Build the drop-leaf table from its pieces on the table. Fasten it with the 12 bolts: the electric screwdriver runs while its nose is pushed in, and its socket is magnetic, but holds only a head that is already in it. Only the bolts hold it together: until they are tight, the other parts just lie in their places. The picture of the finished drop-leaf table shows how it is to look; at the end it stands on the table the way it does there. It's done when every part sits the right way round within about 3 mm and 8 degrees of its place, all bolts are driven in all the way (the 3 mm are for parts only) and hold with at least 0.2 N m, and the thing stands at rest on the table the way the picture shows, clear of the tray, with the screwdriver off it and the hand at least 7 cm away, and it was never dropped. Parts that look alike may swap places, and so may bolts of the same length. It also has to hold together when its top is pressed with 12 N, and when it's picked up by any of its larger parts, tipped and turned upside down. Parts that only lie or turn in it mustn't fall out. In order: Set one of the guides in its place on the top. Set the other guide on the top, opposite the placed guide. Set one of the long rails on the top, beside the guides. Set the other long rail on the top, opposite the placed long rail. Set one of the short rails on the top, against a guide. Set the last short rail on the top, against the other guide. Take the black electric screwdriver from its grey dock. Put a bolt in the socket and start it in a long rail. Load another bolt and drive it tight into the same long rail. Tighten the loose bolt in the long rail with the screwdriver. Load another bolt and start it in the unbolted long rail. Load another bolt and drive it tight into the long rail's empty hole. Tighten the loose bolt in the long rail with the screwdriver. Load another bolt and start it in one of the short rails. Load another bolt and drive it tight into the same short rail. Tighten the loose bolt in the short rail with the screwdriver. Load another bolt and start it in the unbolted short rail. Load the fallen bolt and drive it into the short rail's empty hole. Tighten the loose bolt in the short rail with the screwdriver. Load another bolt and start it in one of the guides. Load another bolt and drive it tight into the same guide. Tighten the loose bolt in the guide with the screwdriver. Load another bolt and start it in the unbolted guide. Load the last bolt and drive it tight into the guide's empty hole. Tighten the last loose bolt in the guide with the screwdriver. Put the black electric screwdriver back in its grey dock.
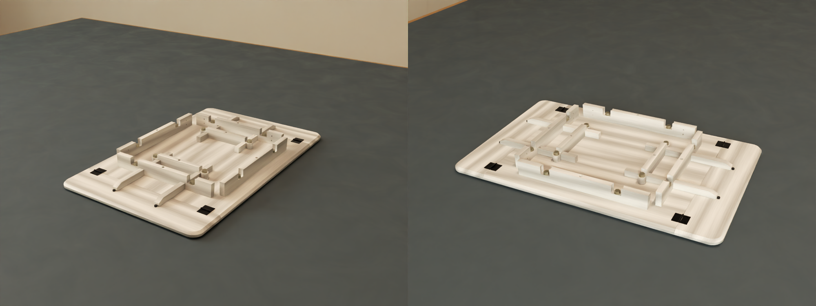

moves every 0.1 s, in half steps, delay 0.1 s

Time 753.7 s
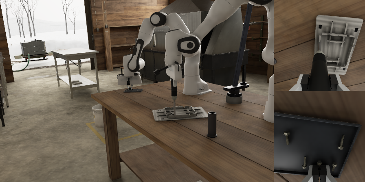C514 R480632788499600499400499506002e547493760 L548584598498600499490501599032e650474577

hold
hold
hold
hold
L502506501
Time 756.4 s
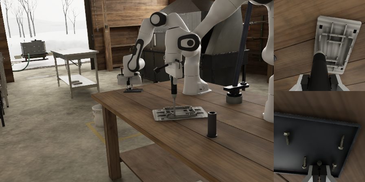C514 R480632788499600499400499506002e547493760 L548581598498600499485501599032e652473577

hold
hold
hold
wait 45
R500494500 L502492501
R500488500 L504488501
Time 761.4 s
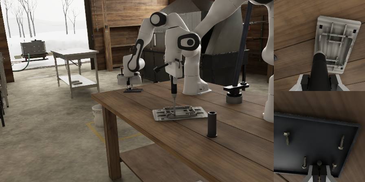C514 R481632788500600499400500506002e547493760 L548580598498600499485501599032e652473577

R500476500 L515484501
R500470500 L529486502
R497464501 L546488502500502500500
R500468500501500498500 L561496503
R500474500 L565500503500504500500
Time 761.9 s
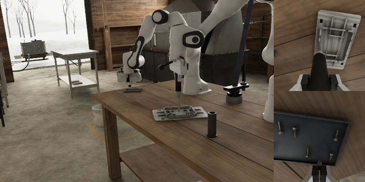C514 R480625788499600500400499506002e551489759 L556577598498600499486501599032e659471578

R500484500 L563504504498506499500
L550508504
L533508502
L517506500
L506504500
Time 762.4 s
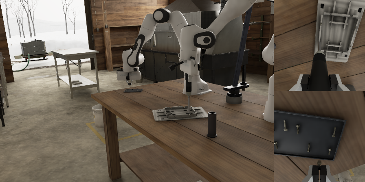C514 R480622788500600500400500506002e553487757 L569579599498600499488501599032e670469580

L502502501
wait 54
L500500500
L498504499
L498506499
hold
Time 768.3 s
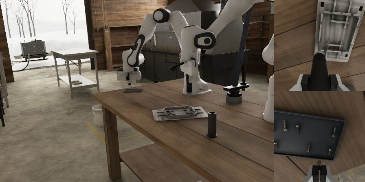C514 R480622788500600500400500506002e553487757 L569580599498600499488501599032e670469580

hold
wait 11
L501502498
L501506498
L500508500
L499506502
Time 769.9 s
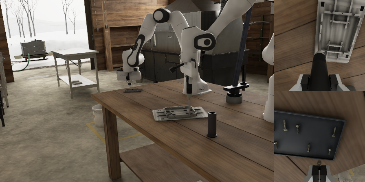C514 R480622788500600500400500506002e553487757 L569582599498600499488501599032e669469580

hold
L500508500
hold
hold
hold
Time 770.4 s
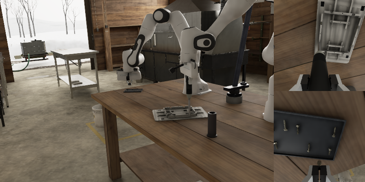C514 R480622788500600500400500506002e553487757 L569582599498600498488502599032e668469580

hold
L502502501
L502498501
hold
hold
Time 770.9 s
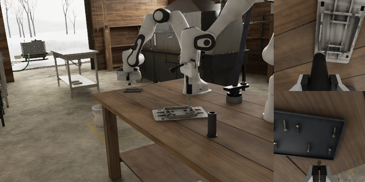C514 R480622788500600500400500506002e553487757 L569582599498600498488501599032e669469580

hold
hold
hold
hold
hold
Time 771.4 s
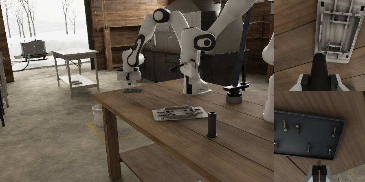C514 R480622788500600500400500506002e553487757 L569582599498600498488501599032e669469580

hold
hold
L500504500
L500506500
L500508500
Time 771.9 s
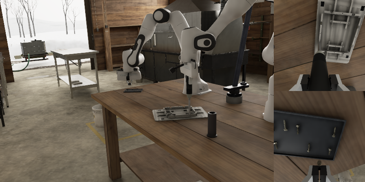C514 R480622788500600500400500506002e553487757 L569582599498600498488501599032e669469580

L500508500
L500508500
hold
hold
hold
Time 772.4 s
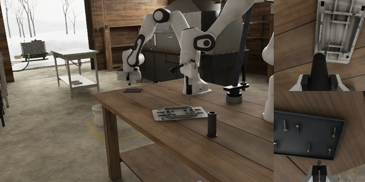C514 R480622788500600500400500506002e553487757 L569583599498600498488502599032e668469580

hold
L501508498
hold
hold
hold
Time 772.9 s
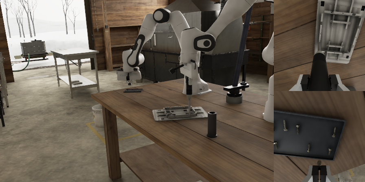C514 R480622788500600500400500506002e553487757 L569583599498600499488501599032e668469580

hold
hold
hold
hold
hold
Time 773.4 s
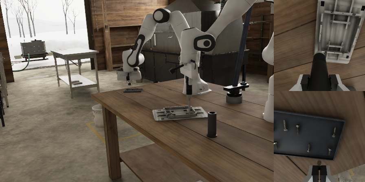C514 R480622788500600500400500506002e553487757 L569583599498600499488501599032e668469580

L500508500
hold
hold
hold
hold
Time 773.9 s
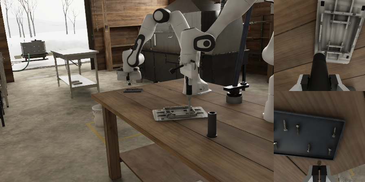C514 R480622788500600500400500506002e553487757 L568583599498600498488501599032e667469580

L502508501
hold
hold
hold
hold
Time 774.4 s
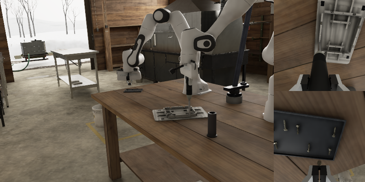C514 R480622788500600500400500506002e553487757 L569584599498600498488501599032e667469580

hold
hold
hold
hold
L500508500
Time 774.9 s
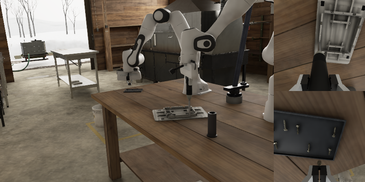C514 R480622788500600500400500506002e553487757 L569584599498600498488501599032e667469580

hold
hold
hold
hold
hold
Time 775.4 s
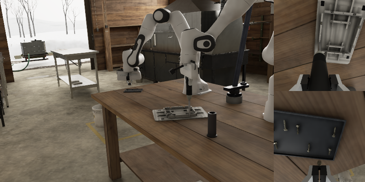C514 R480622788500600500400500506002e553487757 L569584599498600498488502599032e667469580

hold
L500508500
L502508501
hold
hold
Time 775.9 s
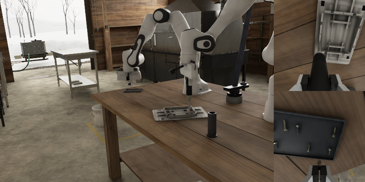C514 R480622788500600500400500506002e553487757 L569584599498600498488502599032e667469580

L500508500
hold
hold
hold
L500506500
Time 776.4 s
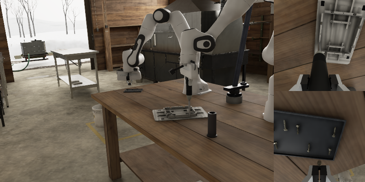C514 R480622788500600500400500506002e553487757 L568584599498600498488502599032e667469580

L502502501
L502496501
hold
hold
L500500500
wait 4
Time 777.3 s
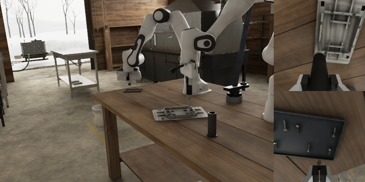C514 R480622788500600500400500506002e553487757 L569583599498600498488501599032e668469580

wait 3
L500500500500498500500
L500500500500496500500
L500498500500494500500
L500496500
L500492500500496500500
L498488499
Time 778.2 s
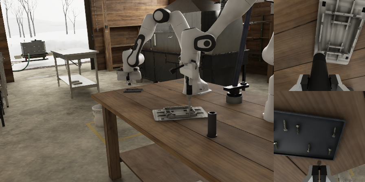C514 R480622788500600500400500506002e553487757 L569583599498600498485501599032e668469580

L498484499
L500486500
L500490500
hold
L500498500
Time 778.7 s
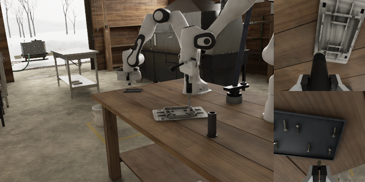C514 R480622788500600500400500506002e553487757 L569581599498600498484501599032e670469580

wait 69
R503498491497500501500 L499494502
R509498482494500500500 L499490504
R516496463488498498500 L493482512
R525494445480496497500e524486509 L487474523
R533490429474496497500 L478468543
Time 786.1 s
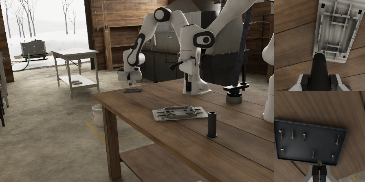C514 R483621782501600493400501505002e554486757 L568578601498600498484501599032e670469580

R539490418467496496500 L471468560502502501500
R540490408465496496500 L465470572
R540488408465496496500 L461468577500502500500
R540488408465496496500 L458468578
R540488408465494498500 L458468578502502501500
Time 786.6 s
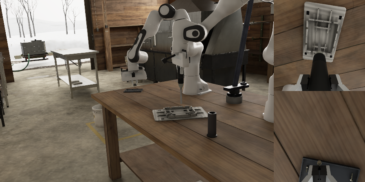C514 R493618759504594466400504500002e562481757 L559570618498600498485502599032e664470581

R542490409465494498500 L458468578
R542488409465496496500 L460468579502504501500
R542488409465496496500 L458468578
R541486411465496498500e509496499 L459470581
R541488411465496498500 L458470578
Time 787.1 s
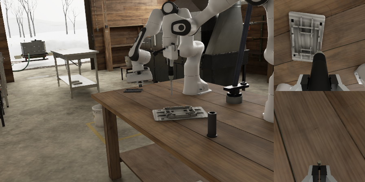C514 R504615735508579440400506495002e566478754 L548562639498600499487501599032e651474584

R541488411465498498500 L460470579502502501500
R542486409464496499500 L460468579501504503500
R542486409464496499500 L462470580
R540486408465498498500e489510513 L464478570
R540486410465498498500 L467488560500502500500
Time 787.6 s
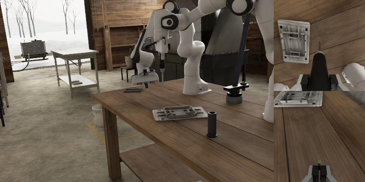C514 R515612711510557419401504490002e566478753 L537554660498600499488501599032e637483590

R541486411464498499500 L475500544
R543488412464498499500 L485508529
R541488411466498500500 L493512512
R539486412467498498500e463534531 L498510506
R538488416470498500500
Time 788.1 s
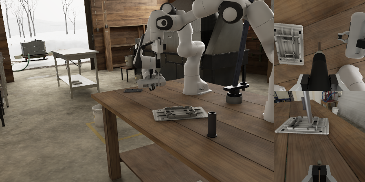C514 R526608688512530405401501488002e560482758 L533555668498600499489501599032e629490596

R531494422477500500500 L500502500
R524498430485500499500
R516502446492500499500 L501498498
R508504462496500500500
R505502476
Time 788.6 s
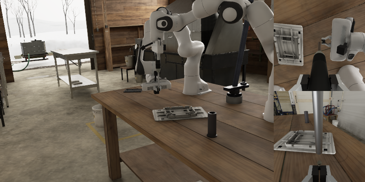C514 R533607670513514402401499487002e550491762 L533556668498600499489501599032e629490596

R502502488e494508504
R501500496
R500500500
hold
R500500500
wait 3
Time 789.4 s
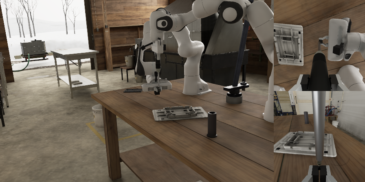C514 R533607668512514402401499487002e548493762 L533556668498600499489501599032e629490596

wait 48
L500500500
L500506500
L500508500
hold
hold
L500498500
hold
hold
hold
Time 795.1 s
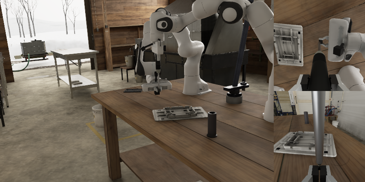C514 R533607667512514402401499487002e548493762 L533557668498600499489501599032e629491596

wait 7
L500504500
L500510500
L500516500
L500514500
L501516498
hold
